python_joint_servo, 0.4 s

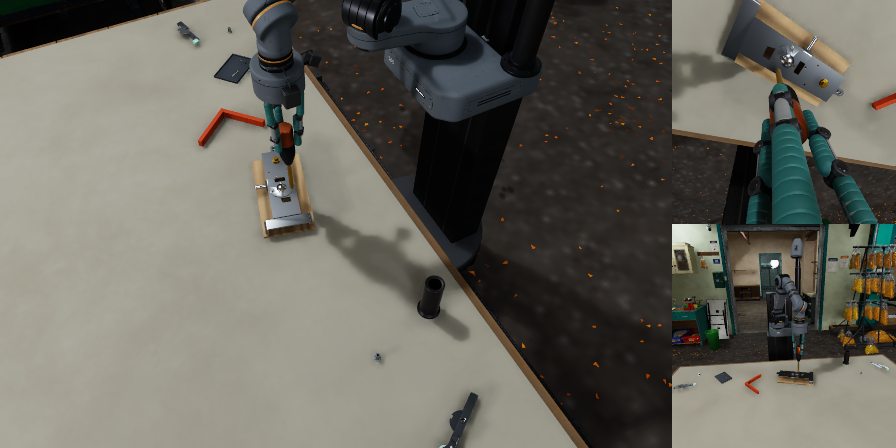R joints 12 -37 13 119 -16 56 -49, 483 92 202, 0 -1 -100, 86 -50 1, 36. Torso joints 738. Base. Camera 743 882 1025, -25 -53 -81, -90 45 -2
arm.servo_j([0.206, -0.646, 0.234, 2.069, -0.275, 0.980, -0.857])
arm.gripper.move(0.036)
torso.move(0.738)
base.move(0.000, 0.000, 0.000)

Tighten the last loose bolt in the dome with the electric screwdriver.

arm.servo_j([0.207, -0.645, 0.240, 2.071, -0.269, 0.971, -0.859])
arm.gripper.move(0.024)
